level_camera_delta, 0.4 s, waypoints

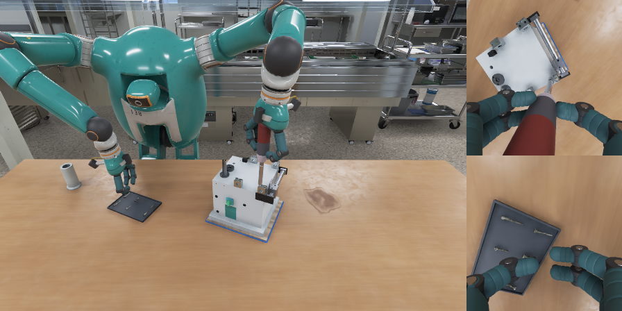R -351 563 684, 13 99 11, -9 -10 99, 11, tips 0 -15 129, 12 14 131, -12 14 131. L 75 334 536, -8 99 12, 54 14 -83, 21, tips 0 19 129, 12 -16 130, -12 -21 130. Base. Camera 607, 0 54 84, 100 0 0

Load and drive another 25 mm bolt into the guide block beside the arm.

R500500500500500500501t500500501i500500500m500500500 L502501498500500500485t500488494i500511493m500510496 B500500500
